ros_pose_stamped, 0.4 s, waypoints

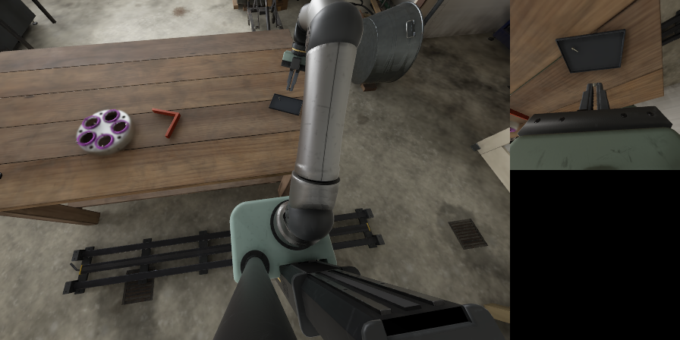R 583 -88 108, -35 19 -92, -48 -88 0, 6. Base. Camera -9 142 630, 40 -5 -91, -13 -99 0
pose: {position: {x: 0.5833, y: -0.0879, z: 0.1079}, orientation: {x: -0.949, y: 0.240, z: 0.198, w: 0.052}}
gripper: {position: 0.0060}
base: {forward: 0.0000, left: 0.0000, turn_left: 0.000}

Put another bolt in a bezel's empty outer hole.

pose: {position: {x: 0.5837, y: -0.0880, z: 0.1086}, orientation: {x: -0.949, y: 0.240, z: 0.197, w: 0.052}}
gripper: {position: 0.0001}
base: {forward: -0.0001, left: 0.0004, turn_left: 0.000}
